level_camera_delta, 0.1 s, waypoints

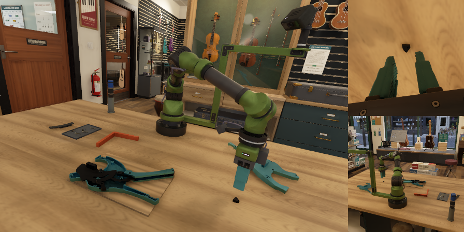R 221 316 420, 0 100 -1, 54 1 84, 31. Camera 388, 3 31 95, 100 -9 0

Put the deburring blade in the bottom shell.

R500535500
